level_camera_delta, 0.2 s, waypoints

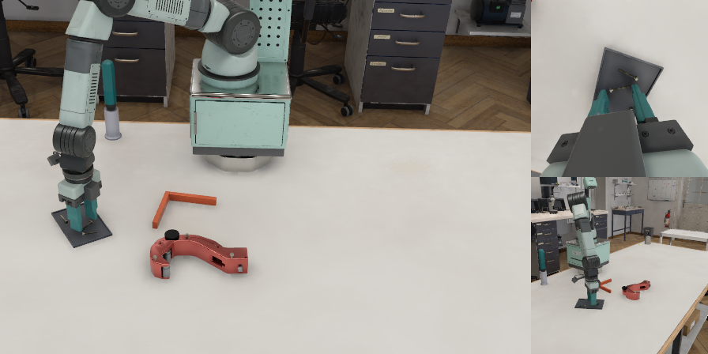R -378 1068 1374, 0 100 1, -47 1 -88, 44. Camera 1091, 3 56 83, 100 -5 0

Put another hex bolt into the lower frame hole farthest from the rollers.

R500482499500505500500
